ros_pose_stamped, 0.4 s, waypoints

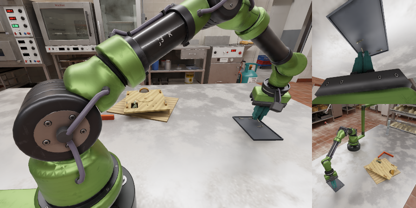R 298 -526 32, 33 -10 -94, 29 96 0, 6. Camera -174 -122 314, 90 -2 -43, -3 -100 -1
pose: {position: {x: 0.2982, y: -0.5259, z: 0.0319}, orientation: {x: 0.142, y: 0.974, z: -0.025, w: 0.172}}
gripper: {position: 0.0059}

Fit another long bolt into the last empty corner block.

pose: {position: {x: 0.2986, y: -0.5229, z: 0.0312}, orientation: {x: -0.008, y: 0.985, z: 0.002, w: 0.174}}
gripper: {position: 0.0046}
